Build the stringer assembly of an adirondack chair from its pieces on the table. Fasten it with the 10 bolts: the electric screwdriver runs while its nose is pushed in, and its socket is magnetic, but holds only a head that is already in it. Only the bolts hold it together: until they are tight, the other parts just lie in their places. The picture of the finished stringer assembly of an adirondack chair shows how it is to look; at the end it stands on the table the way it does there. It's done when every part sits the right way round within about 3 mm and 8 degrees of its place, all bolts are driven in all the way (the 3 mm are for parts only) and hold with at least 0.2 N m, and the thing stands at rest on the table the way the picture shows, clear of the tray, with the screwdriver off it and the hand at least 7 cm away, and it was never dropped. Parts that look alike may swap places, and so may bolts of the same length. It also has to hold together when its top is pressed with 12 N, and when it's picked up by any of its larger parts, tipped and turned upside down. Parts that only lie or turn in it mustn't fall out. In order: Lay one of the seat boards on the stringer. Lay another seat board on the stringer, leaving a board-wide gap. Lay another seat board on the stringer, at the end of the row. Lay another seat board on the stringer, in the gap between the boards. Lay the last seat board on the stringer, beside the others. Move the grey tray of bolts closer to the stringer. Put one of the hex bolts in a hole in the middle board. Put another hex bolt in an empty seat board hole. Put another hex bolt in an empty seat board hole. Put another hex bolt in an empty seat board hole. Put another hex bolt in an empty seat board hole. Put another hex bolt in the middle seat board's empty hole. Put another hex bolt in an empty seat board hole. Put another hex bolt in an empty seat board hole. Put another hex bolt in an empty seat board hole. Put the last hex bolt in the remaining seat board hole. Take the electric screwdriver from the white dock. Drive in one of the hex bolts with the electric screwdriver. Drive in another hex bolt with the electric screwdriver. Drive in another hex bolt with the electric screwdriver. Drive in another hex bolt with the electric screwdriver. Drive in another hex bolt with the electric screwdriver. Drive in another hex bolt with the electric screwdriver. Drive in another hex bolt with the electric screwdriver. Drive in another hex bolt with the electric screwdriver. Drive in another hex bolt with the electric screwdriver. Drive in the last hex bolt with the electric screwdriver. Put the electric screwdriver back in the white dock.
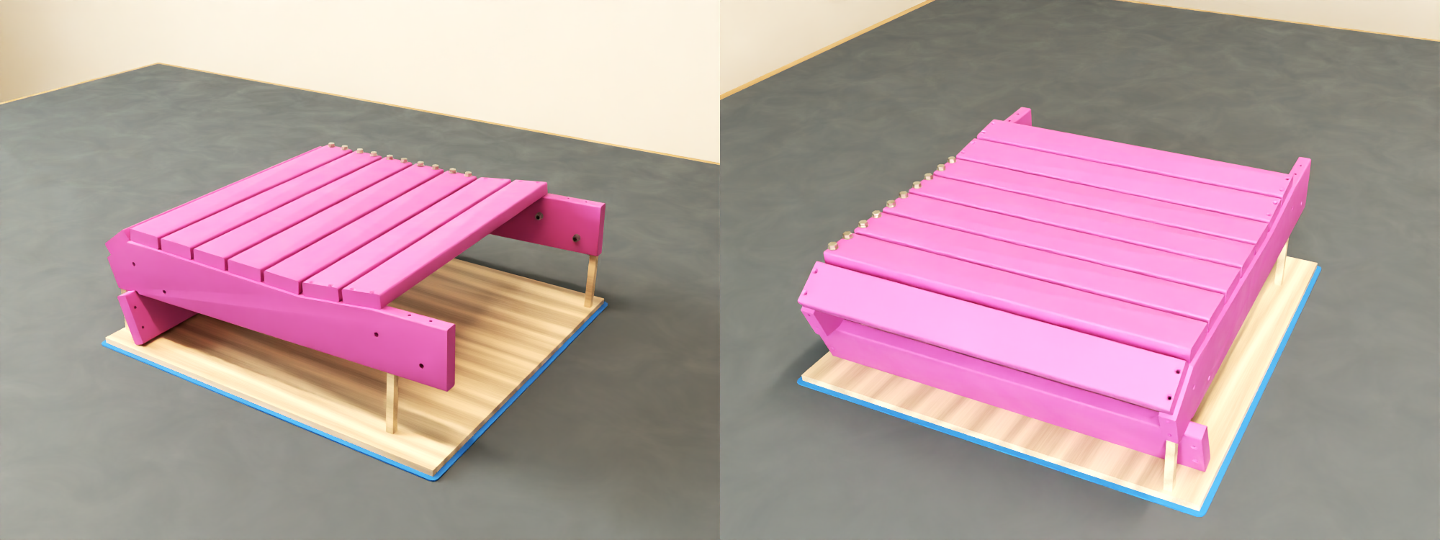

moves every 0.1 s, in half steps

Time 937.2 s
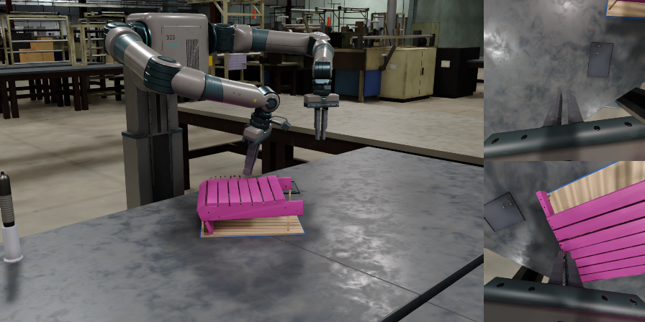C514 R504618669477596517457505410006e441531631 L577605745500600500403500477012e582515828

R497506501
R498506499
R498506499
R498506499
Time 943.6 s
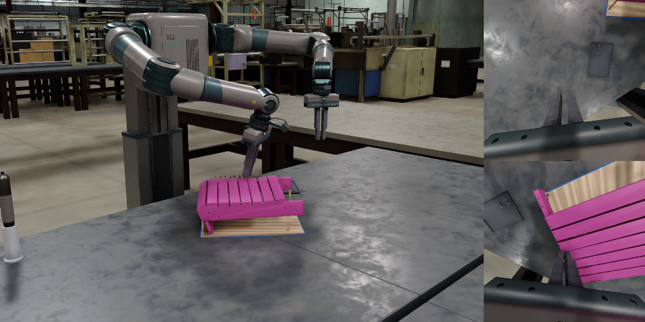C514 R503619668477596517457505410006e440532631 L577605745500600500403500477012e582515828

R497504501
R497504501
R497506501
hold
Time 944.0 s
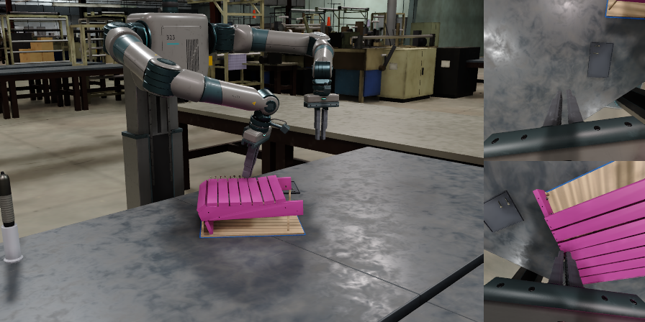C514 R503620669477596517457505410006e441533632 L577605745500600500403500477012e582515828

R497504501
hold
hold
hold
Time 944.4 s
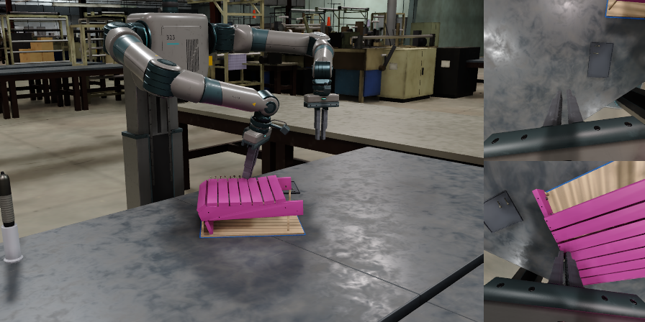C514 R503621669477596517457505410006e441533632 L577605745500600500403500477012e582515828

hold
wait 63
R497498501500500500514
R497498501500500500506
hold
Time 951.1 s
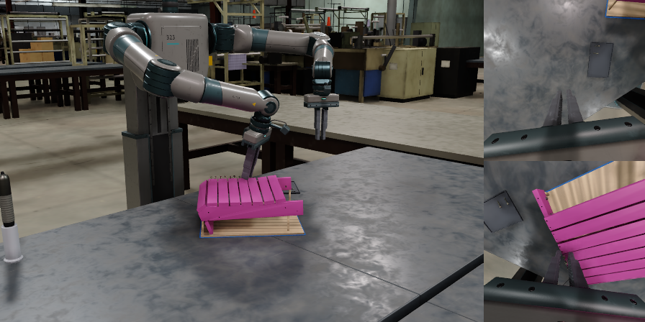C514 R503621669477596517457505410012e441533632 L577605745500600500403500477012e582515828

hold
hold
hold
hold
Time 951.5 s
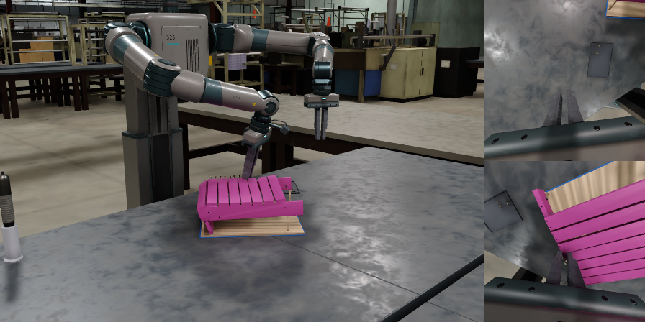C514 R503621669476596517457505410012e441533632 L577605745500600500403500477012e582515828

R496488498
R496474498
R503458504498498495500
R512448513499496488500
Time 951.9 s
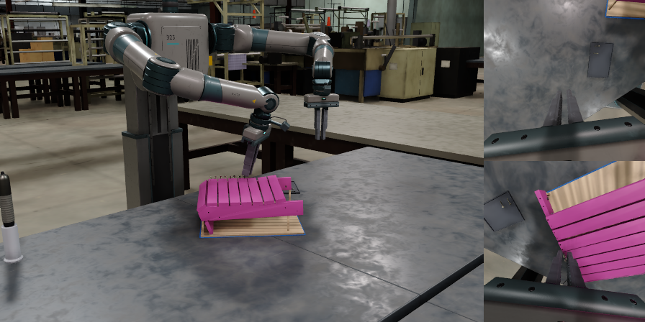C514 R503617669477596517457506410012e440532631 L577605745500600500403500477012e582515828

R523448525498494477500
R533452537498492468500
R541462548498490459500
R547470553497488453503e479496487
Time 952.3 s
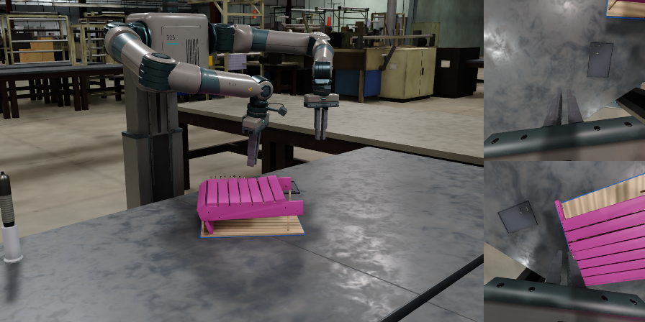C514 R509611674493599515463511408012e438529629 L577605745500600500403500477012e582515828

R552478557497488449500
R556484558495488448500
R558490558495488448500
R557496560492488449500
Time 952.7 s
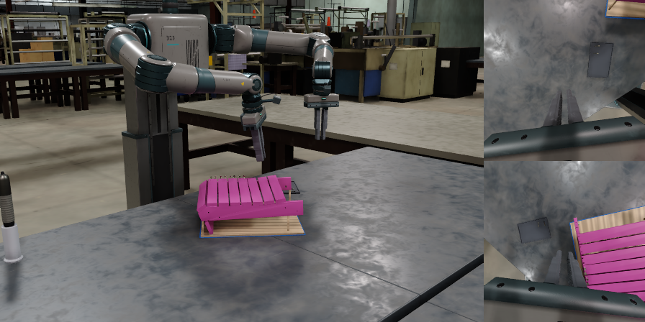C514 R517609683518598512472517405015e435530628 L577605745500600500403500477012e582516828

R554504561492488449500
R553510563490488448500
R553514563489488447500
R553518563486488448500
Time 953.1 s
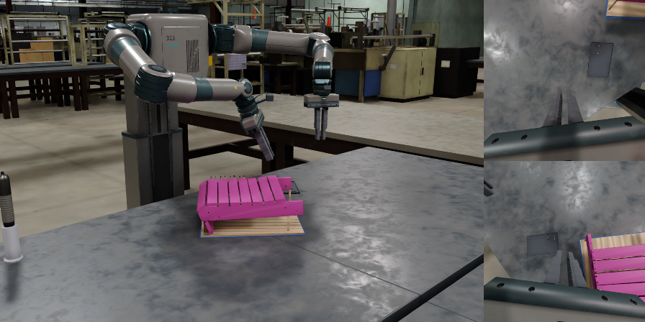C514 R526611692543590509483518403015e434537630 L577605745500600500403500477012e582516828

R553522563486488448500
R552526560485490450500
R553534558483490449500
R553542558483492449500
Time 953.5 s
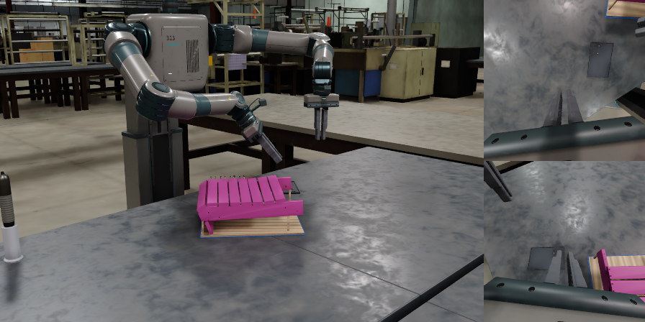C514 R535615701564577505493513401015e434551635 L577605745500600500403500477012e582516828

R553556558481492450500
R552568553482494451500
R544578547482496455500
R536586540485498463500
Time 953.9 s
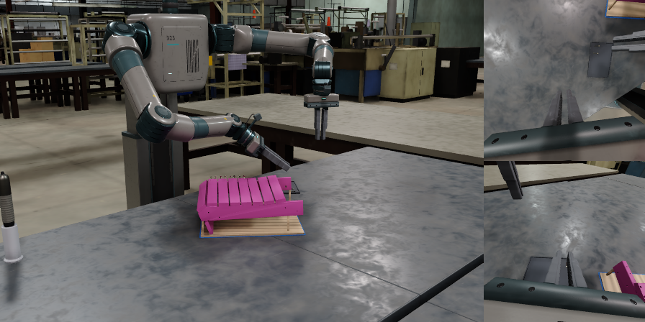C514 R543625709581559501498505400015e432569646 L577605745500600500403500477012e582516828

R523586530487498473500
R514580521491498482500
R506566510
R503550504
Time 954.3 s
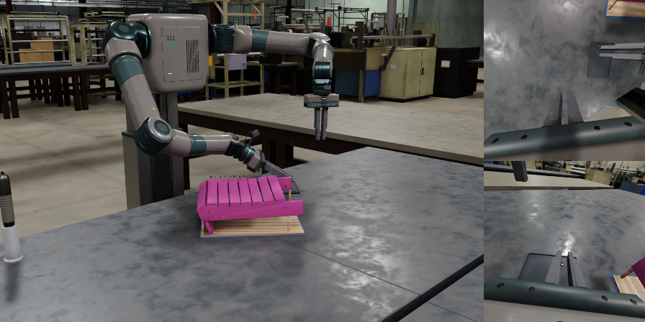C514 R546637712586551499499501400015e428582655 L577605745500600500403500477012e582516827

R499532502499500497500
hold
hold
R498500499
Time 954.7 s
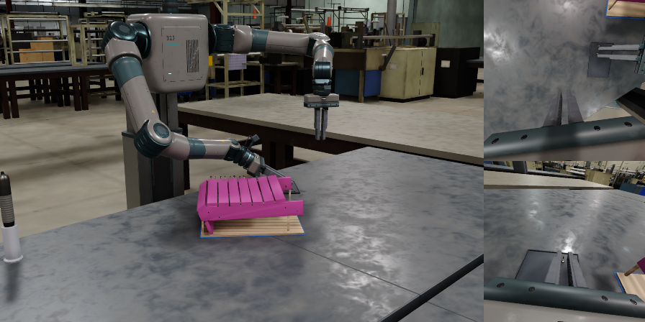C514 R546640712587550499499500400015e427584658 L577605745500600500403500477012e582516827

hold
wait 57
R497502501
R498508504
R498512504
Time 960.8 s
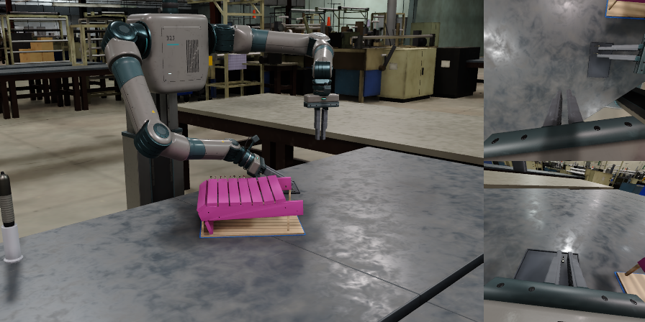C514 R546641712586550499499500400015e427584658 L577605745500600500403500477012e582516827

R498512504
R499510502
R497508501
R497506501
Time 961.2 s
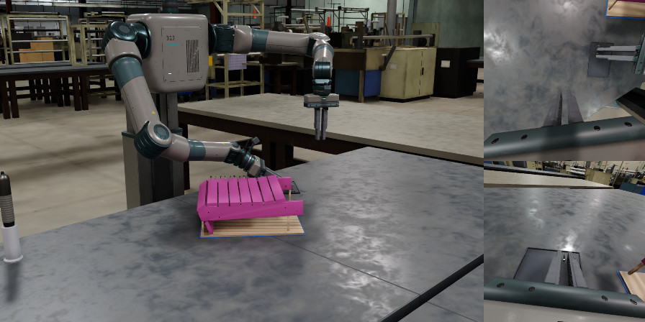C514 R546643713587550499499500400015e427585659 L577605745500600500403500477012e582516827

hold
hold
R497498501500500500485
hold
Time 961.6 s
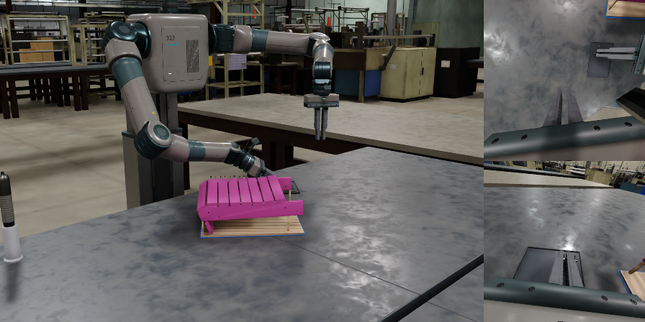C514 R546643713586550499499500400006e427586659 L577605745500600500403500477012e582516827

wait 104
R498496499
R498486499
R498470499
R495446497502500501500
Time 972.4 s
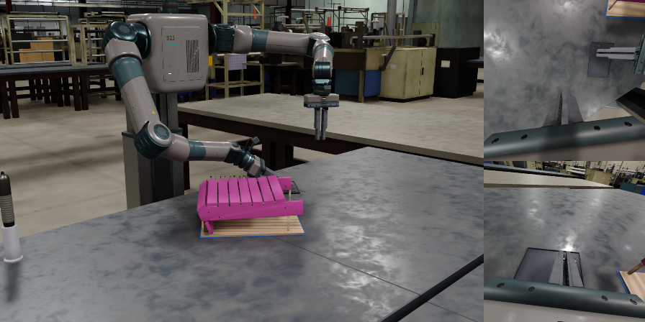C514 R546642713586550499499500400006e427585659 L577605745500600500403500477012e582516827

R493426492502500505500
R487406482505502512500
R478394473509502522500
R465396462513504531500
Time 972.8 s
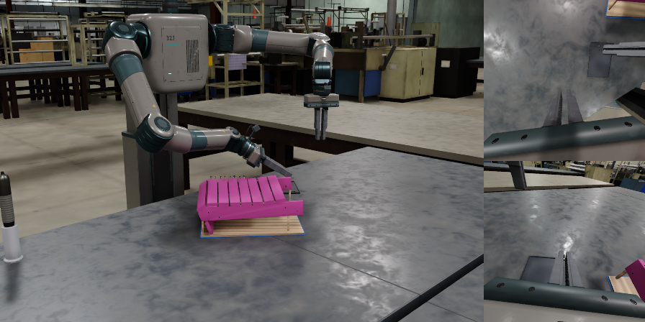C514 R545630710584554500498503400006e430577651 L577605745500600500403500477012e582516827

R458402454516504539500
R451418451518504545500
R447432449519506547500
R444446447519508550500
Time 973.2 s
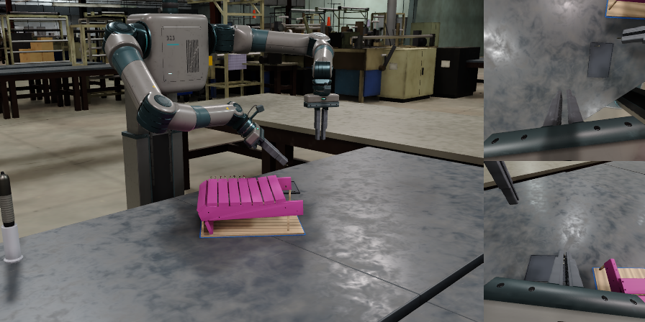C514 R539617703571570503494510401006e434558639 L577605745500600500403500477012e582516827

R442456446519508550500
R442464442517510551500
R445468441517510551500
R446472443515510550500
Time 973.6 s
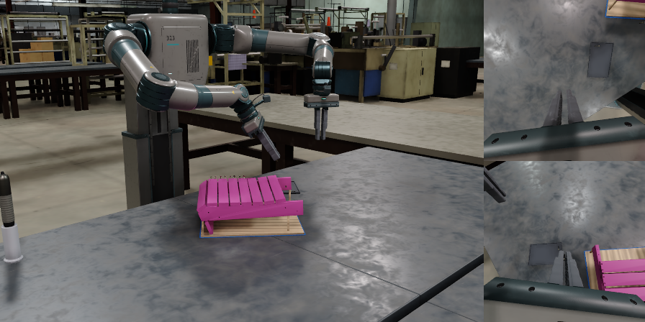C514 R530611695551586507486517402006e435541632 L577605745500600500403500477012e582516828

R446478443514512552500
R446484443512512551500
R444488442512512551500
R443494444510512550500
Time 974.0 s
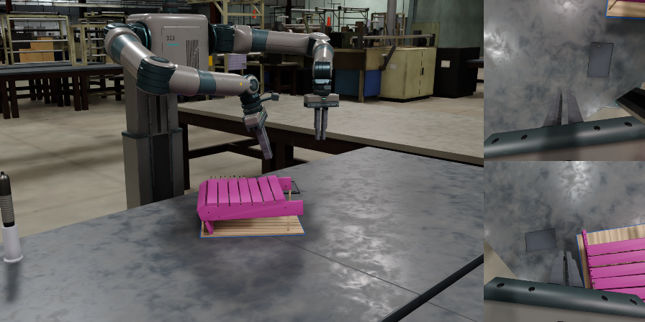C514 R523608686527596511476518405006e437530629 L577605745500600500403500477012e582516828

R443498444508512551500
R446506448506512550500
R447512449506512550500
R452516453503512547500
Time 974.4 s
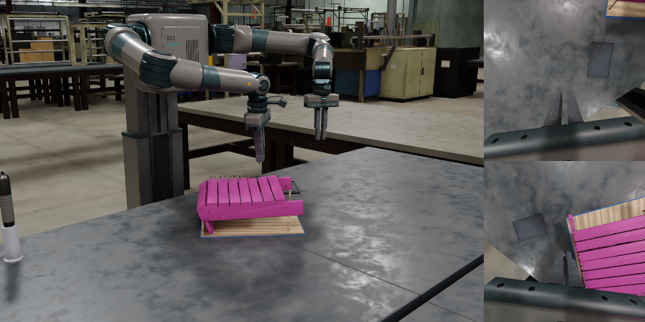C514 R515609677502599515465514407006e439526629 L577605745500600500403500477012e582516828

R455520457503510542500
R461526462501508534500
R466532469502508528500
R475534478499506520500
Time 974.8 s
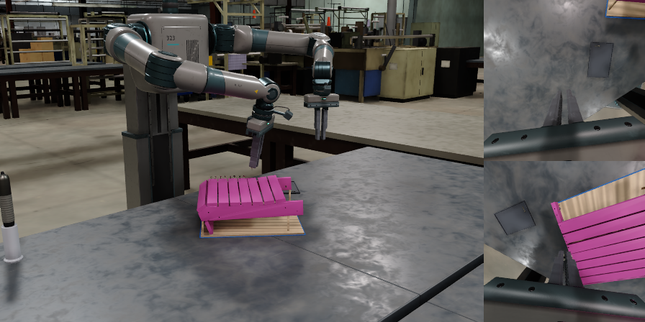C514 R509613671483597517458508410006e442528631 L577605745500600500403500477012e582516828

R483530485
R491520491499502506500
R496510496499500502500
hold
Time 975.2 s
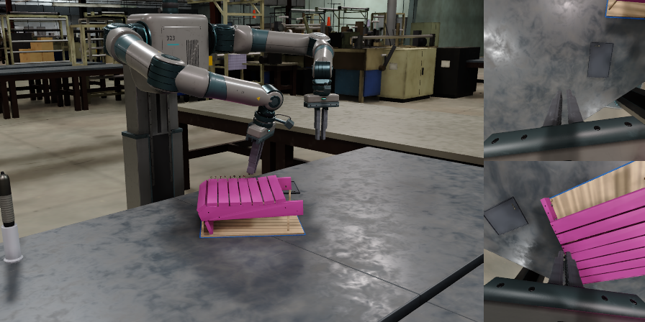C514 R507617669477596517456505410006e444530633 L577605745500600500403500477012e582516828

hold
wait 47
R496500498
R496500496
R496502496
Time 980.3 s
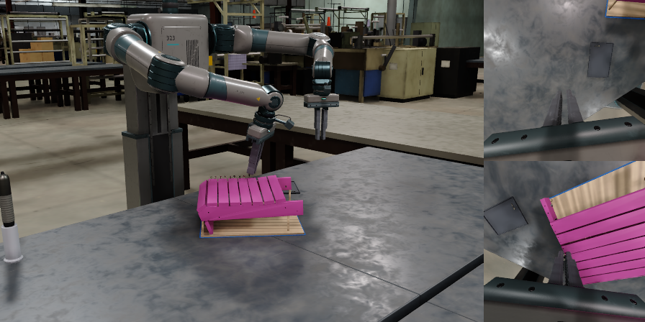C514 R507617669477596516457505410006e444530633 L577605745500600500403500477012e582516828

R496504498
R498504499
R500504500
R500504500
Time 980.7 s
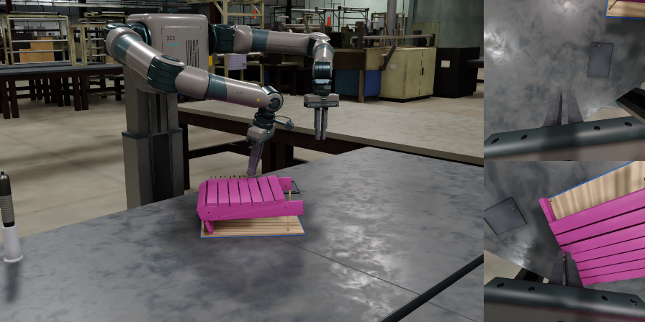C514 R507618669477596517457505410006e444530633 L577605745500600500403500477012e582516828

R498506499
R498506499
R498506499
R497498501
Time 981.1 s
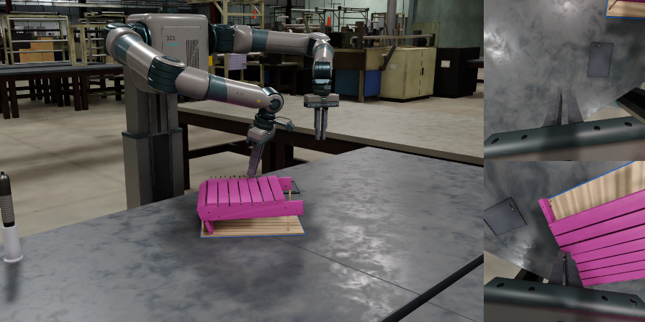C514 R507619669477596517457505410006e444531633 L577605745500600500403500477012e582516828

hold
hold
hold
hold
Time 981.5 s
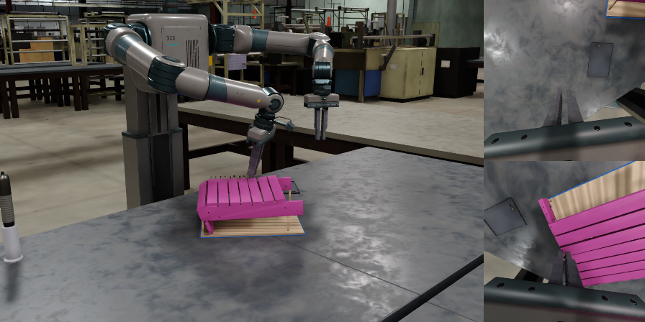C514 R507619669477596516457505410006e444531633 L577605745500600500403500477012e582516828

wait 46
R497496501
R497494501
R496494500
R495496502
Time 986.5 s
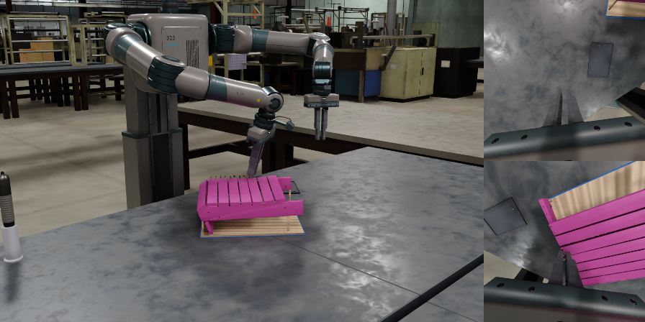C514 R507618669477596516457505410006e444531633 L577605745500600500403500477012e582516828

hold
R495500502
R496504500
R498508499
